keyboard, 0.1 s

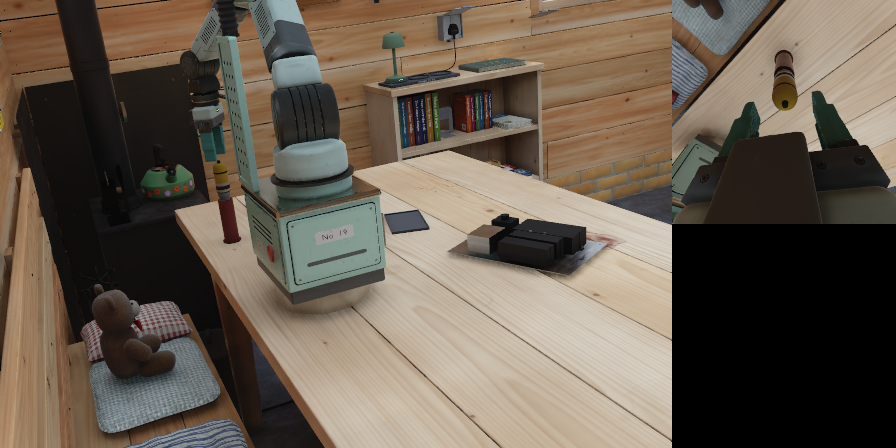R -352 383 1752, 0 100 0, 15 0 99, 64. Camera 622, -4 33 94, 99 11 0

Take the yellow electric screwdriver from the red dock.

> d1 f8
